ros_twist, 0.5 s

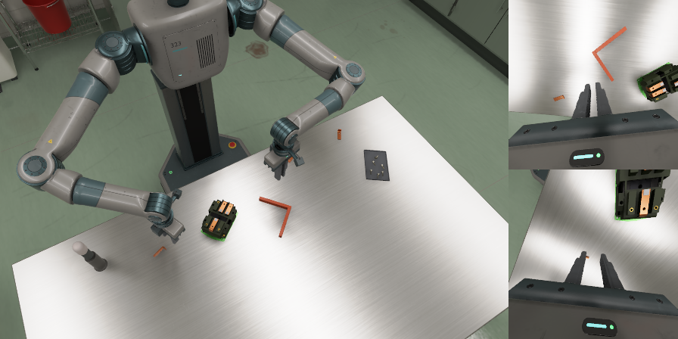R 548 -332 92, -6 -4 -100, 90 43 -7, 34. L 545 114 151, 0 0 -100, 25 -97 0, 13. Base. Camera 1089 -296 1293, -46 25 -85, 48 88 0

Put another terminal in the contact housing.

right_twist: {linear: {x: 0.007, y: -0.140, z: -0.085}, angular: {x: 0.06, y: -0.08, z: -0.13}}
right_gripper: {position: 0.032}
left_twist: {linear: {x: 0.000, y: -0.001, z: 0.000}, angular: {x: 0.00, y: 0.00, z: 0.00}}
left_gripper: {position: 0.013}
cmd_vel: {linear: {x: 0.000, y: 0.000}, angular: {z: 0.000}}
